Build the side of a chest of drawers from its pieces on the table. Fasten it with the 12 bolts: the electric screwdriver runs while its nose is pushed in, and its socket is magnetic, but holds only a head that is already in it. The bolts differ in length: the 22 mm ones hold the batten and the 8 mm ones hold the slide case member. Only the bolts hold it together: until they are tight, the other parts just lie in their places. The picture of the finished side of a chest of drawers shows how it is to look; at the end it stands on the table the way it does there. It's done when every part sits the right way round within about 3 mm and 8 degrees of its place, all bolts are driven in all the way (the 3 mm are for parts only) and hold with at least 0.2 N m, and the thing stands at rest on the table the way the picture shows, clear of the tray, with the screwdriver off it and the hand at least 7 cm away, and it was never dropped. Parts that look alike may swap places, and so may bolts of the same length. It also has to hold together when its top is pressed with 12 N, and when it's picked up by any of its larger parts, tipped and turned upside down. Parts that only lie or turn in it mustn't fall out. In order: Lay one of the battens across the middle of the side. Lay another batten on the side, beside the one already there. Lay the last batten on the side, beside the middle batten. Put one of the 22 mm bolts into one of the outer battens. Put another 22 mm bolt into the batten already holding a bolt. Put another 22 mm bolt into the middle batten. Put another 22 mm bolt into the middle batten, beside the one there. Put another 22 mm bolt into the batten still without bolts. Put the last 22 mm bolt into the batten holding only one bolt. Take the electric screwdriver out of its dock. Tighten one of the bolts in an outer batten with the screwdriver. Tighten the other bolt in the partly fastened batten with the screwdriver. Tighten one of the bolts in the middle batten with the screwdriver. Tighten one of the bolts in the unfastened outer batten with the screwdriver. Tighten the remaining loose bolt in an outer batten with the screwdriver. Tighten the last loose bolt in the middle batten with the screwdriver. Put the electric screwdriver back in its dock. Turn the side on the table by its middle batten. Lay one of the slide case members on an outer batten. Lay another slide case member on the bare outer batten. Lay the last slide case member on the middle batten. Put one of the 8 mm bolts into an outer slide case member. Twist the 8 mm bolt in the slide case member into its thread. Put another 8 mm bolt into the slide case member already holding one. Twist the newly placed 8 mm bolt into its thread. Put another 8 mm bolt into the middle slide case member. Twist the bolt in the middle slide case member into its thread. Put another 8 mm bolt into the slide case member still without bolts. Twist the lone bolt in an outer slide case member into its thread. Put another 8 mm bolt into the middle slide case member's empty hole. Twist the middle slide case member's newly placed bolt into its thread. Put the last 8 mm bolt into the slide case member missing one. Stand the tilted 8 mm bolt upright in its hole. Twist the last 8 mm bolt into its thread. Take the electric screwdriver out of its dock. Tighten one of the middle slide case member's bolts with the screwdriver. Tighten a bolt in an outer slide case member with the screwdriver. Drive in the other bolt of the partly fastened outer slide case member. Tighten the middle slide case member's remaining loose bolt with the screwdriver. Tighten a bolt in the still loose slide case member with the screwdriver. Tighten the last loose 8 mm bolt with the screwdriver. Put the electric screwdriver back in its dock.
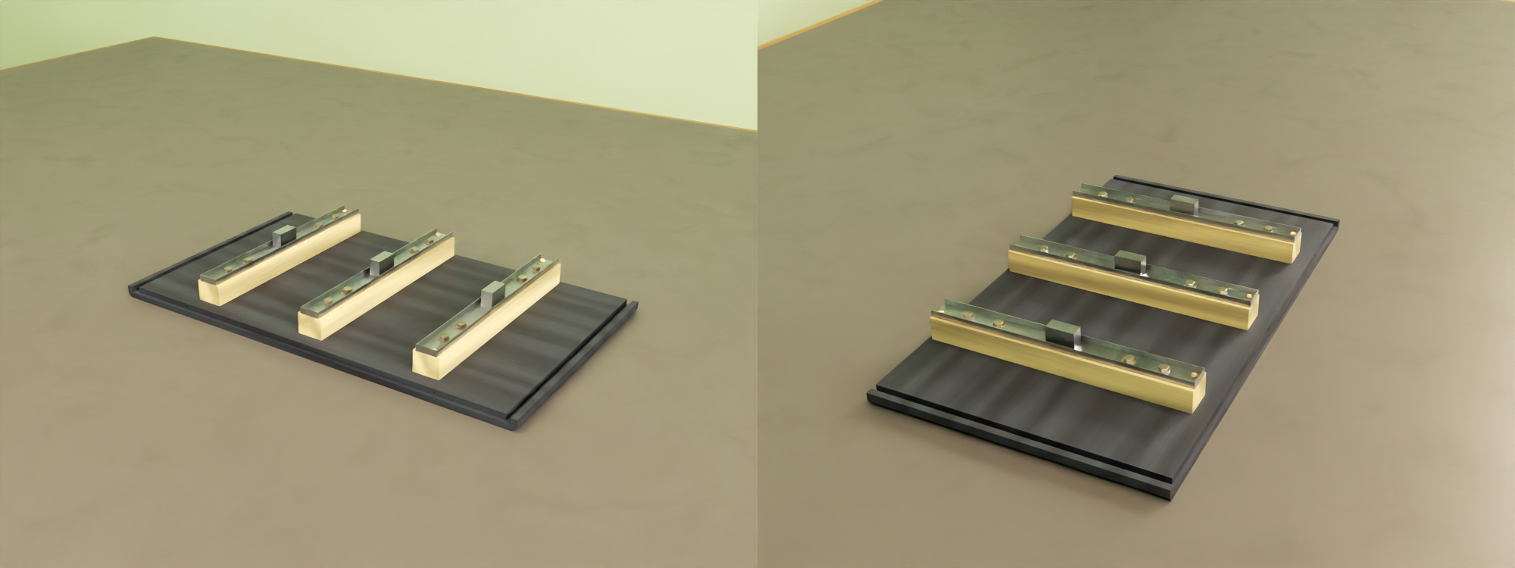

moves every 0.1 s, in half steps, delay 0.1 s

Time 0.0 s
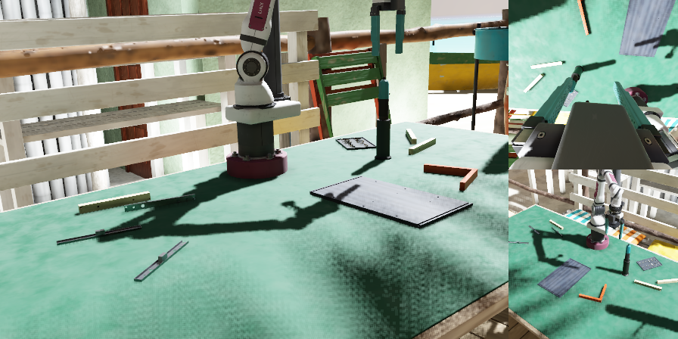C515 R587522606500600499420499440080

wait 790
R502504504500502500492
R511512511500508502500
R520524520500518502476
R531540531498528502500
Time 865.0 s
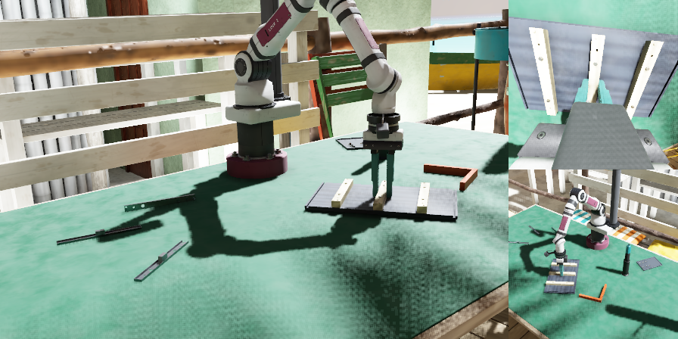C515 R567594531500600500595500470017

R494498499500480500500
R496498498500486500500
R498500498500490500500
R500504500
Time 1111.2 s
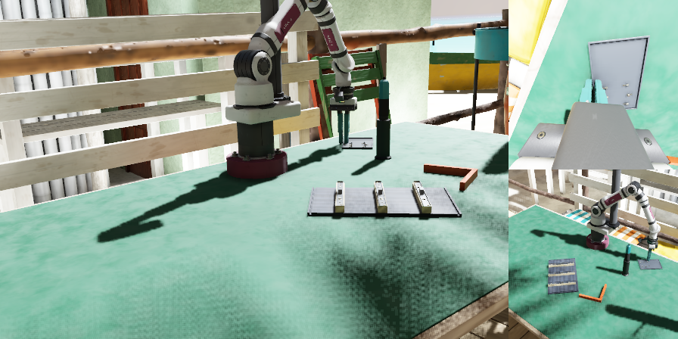C515 R570597681500600500591500458006

R504500502500514500500
R504500500500512500500
hold
hold
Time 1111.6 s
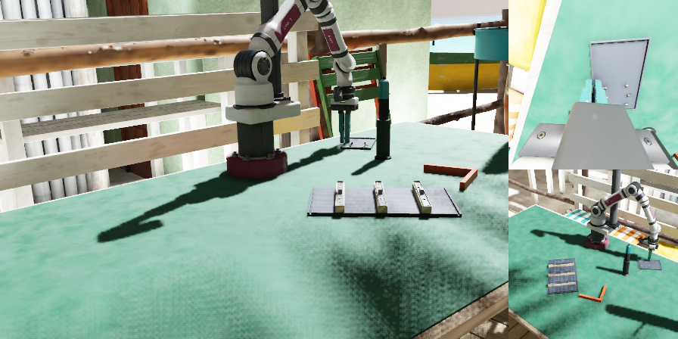C515 R571597682500600500588500452005

hold
hold
hold
R498500498
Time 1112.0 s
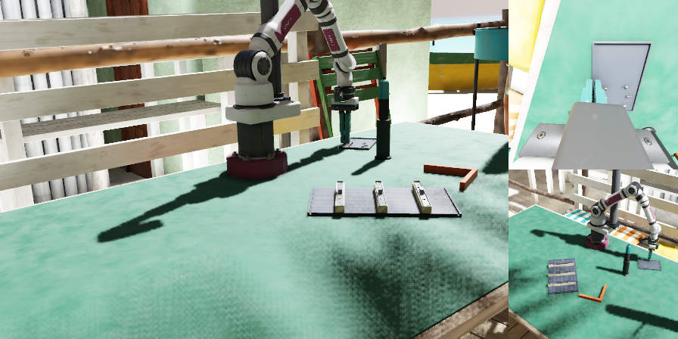C515 R571597682500600500588500452004

hold
hold
hold
R498500498500504500514
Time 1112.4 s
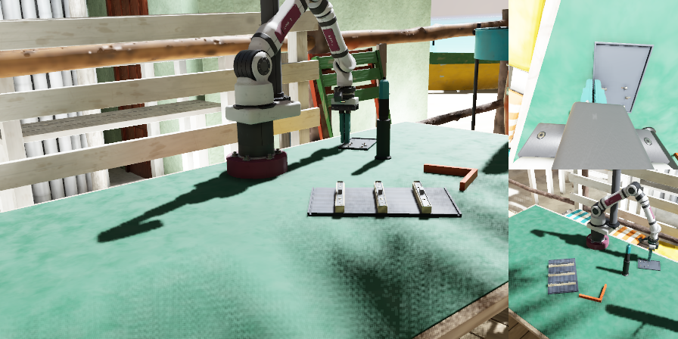C515 R571597682501600500588499452003

R498500498500504500506
hold
hold
hold
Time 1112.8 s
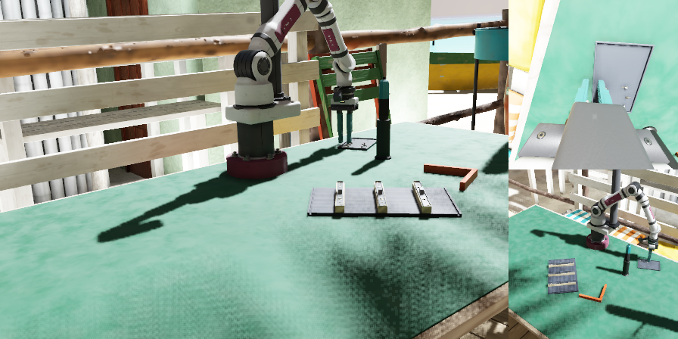C515 R571597682501600500587499451012

hold
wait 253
R502488500500502500500
R502474500500506500505
R507466491500526498500
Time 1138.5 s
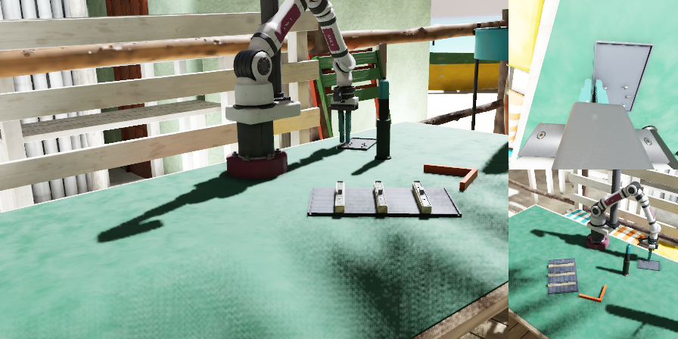C515 R571596682501600500587499450008

R514466482500552496503
R520474476499574494500
R523486471499588492500
R525494469501594492500
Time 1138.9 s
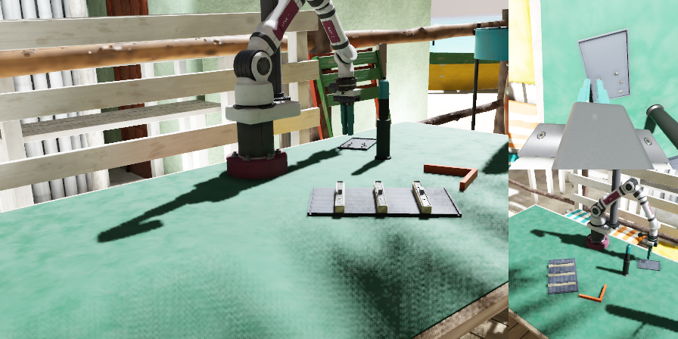C515 R573589678504600499564497423011

R525500467501596492500
R525502469503594492500
R523504471503592490500
R521512474503578492500
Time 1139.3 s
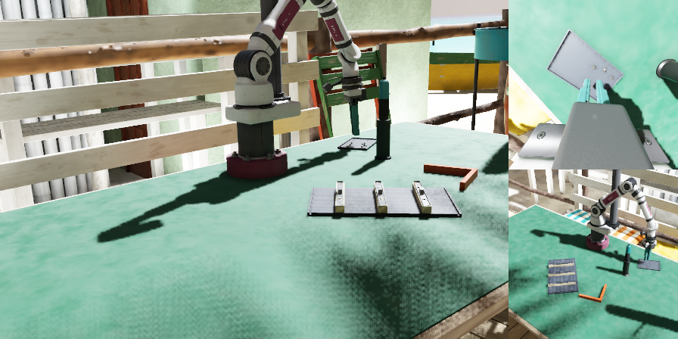C515 R579589672508600496500496400011

R516520478503560494500
R511524487502536496500
R504526496
R500520500
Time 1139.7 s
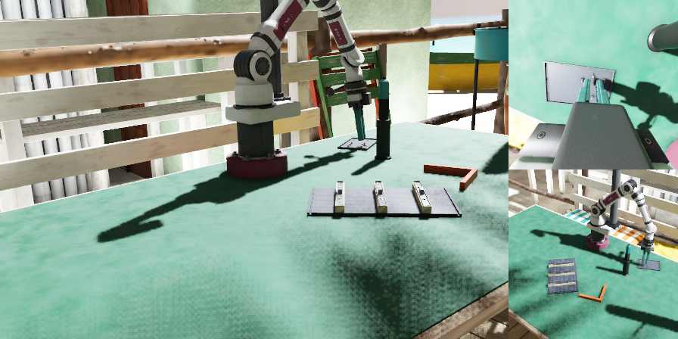C515 R582592668511599494457499410011

hold
hold
hold
hold
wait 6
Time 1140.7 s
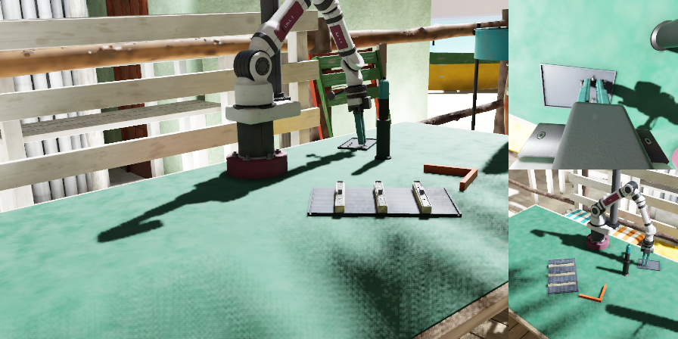C515 R582595667511599494455499411011

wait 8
R500502500500504500500
R502506502500510500500
R500510504500510500500
R500510502
R500506500
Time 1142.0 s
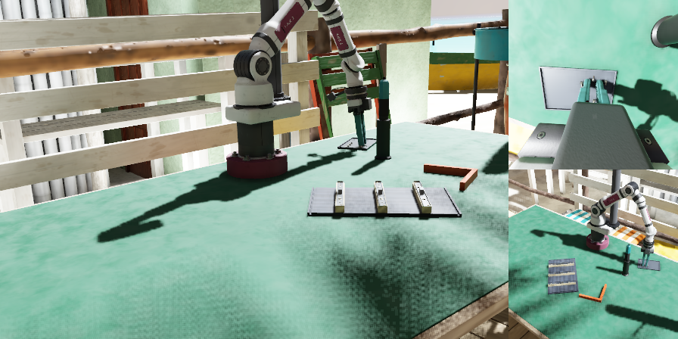C515 R583596668511599493451499413011

R500504500
hold
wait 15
R500502500500500500489
hold
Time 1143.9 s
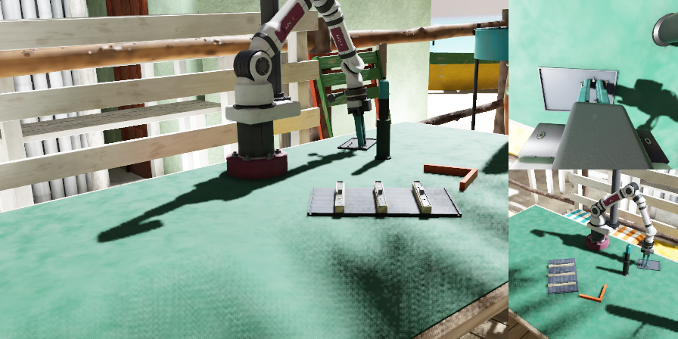C515 R583597668511599493450500413011

hold
hold
hold
hold
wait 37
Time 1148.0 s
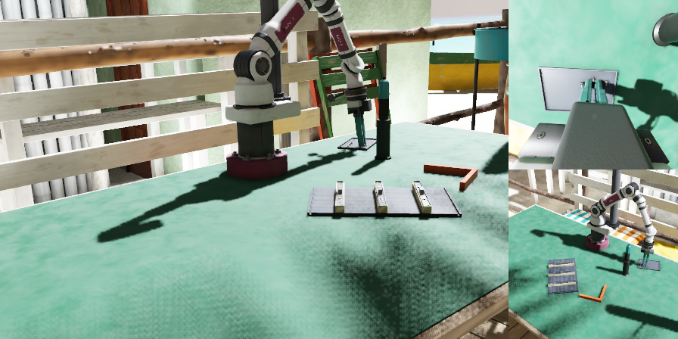C515 R583597668511599493450500413006

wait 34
R500500500
R500488502
R499472506
R495464525
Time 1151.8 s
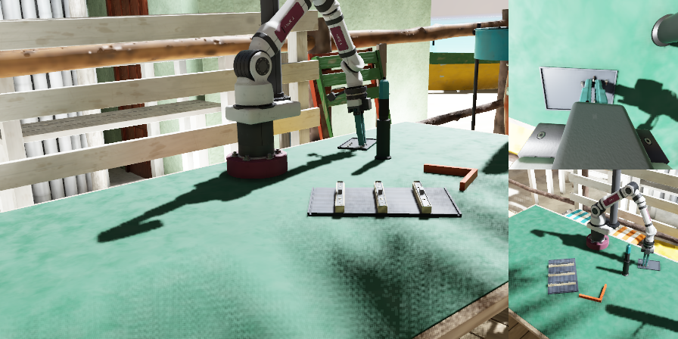C515 R583595668511599493450500413006

R494464541502502500500
R508472537504508502500
R528484519508516503500
R553492492513528505500
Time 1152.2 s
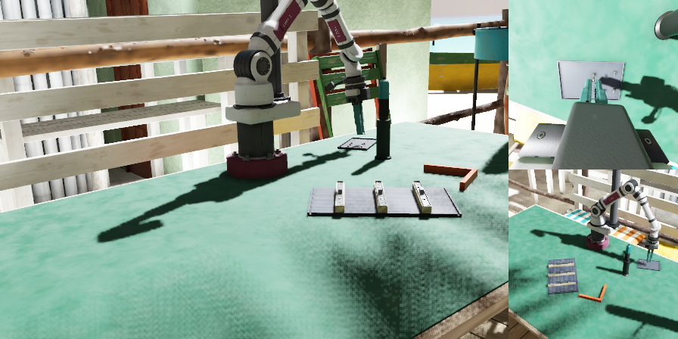C515 R583588675510599494447501415006

R571496468517536504500
R583498451521540504500
R586498438521540504500
R585494431521540504500
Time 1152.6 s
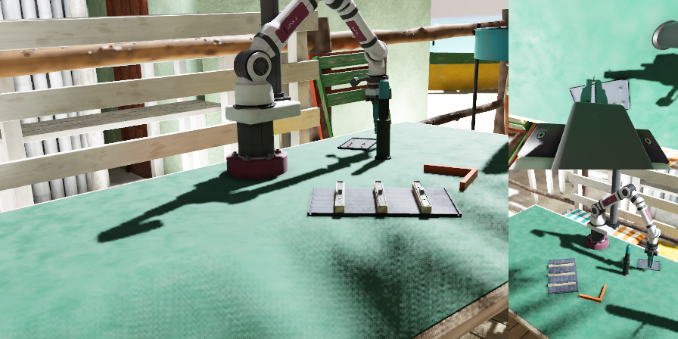C515 R599588668506600505426508433006

R580494425523540504500
R576496419522540502500
R569498416522540502500
R563498413524538501500
